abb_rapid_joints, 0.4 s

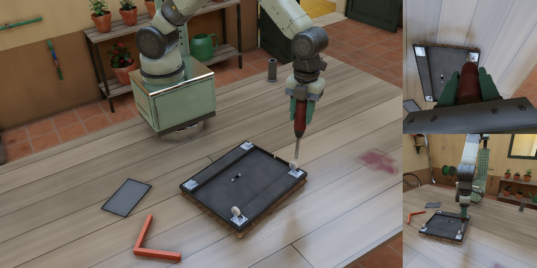R joints -37 41 -16 91 9 51 78, 483 191 228, 1 -6 -100, 86 50 -2, 35. Camera 1191 -469 869, -73 35 -58, 48 87 -9
MoveAbsJ [-37.2,41.4,-16.5,90.6,9.5,50.6,78.3], vmax, fine, tool0;
g_MoveTo 35.4;

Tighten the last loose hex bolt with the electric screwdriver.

MoveAbsJ [-36.9,40.6,-16.7,90.5,9.2,51.1,78.1], vmax, fine, tool0;
g_MoveTo 0.4;
